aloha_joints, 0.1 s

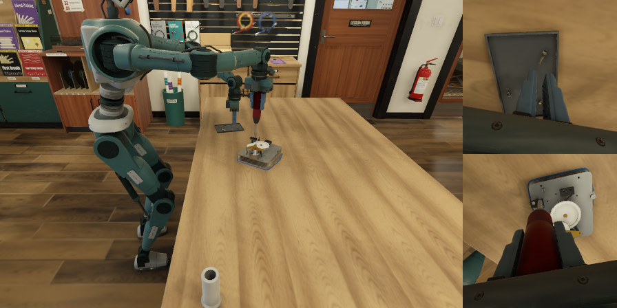R joints 88 31 -90 69 -92 88 -9, 574 -205 215, 0 0 -100, 73 -68 0, 36. L joints 79 6 -110 58 92 -66 -143, 534 34 51, 0 0 -100, -27 -96 0, 9. Torso joints 429. Base. Camera 204 -1240 605, 21 84 -50, 97 -23 1
[1.381, 0.101, -1.923, 1.006, 1.604, -1.159, -2.488, 0.08, 1.528, 0.546, -1.568, 1.204, -1.599, 1.538, -0.163, 0.32, 0.429, 0.000, 0.000, 0.000]

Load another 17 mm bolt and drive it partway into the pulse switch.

[1.382, 0.101, -1.923, 1.006, 1.604, -1.160, -2.488, 0.13, 1.522, 0.547, -1.570, 1.203, -1.600, 1.530, -0.165, 0.00, 0.428, 0.000, 0.000, 0.000]
